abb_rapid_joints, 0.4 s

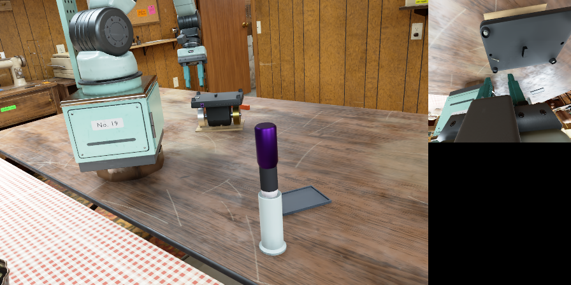R joints -52 39 12 113 -21 53 -2, 205 268 171, -2 -41 -91, 99 -13 3, 36. Camera 243 -975 408, 0 94 -35, 99 -4 -10
MoveAbsJ [-52.1,39.1,12.1,113.4,-21.5,52.9,-2.2], vmax, fine, tool0;
g_MoveTo 36.1;

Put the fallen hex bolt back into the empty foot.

MoveAbsJ [-46.6,36.6,11.5,115.6,-10.7,46.8,6.1], vmax, fine, tool0;
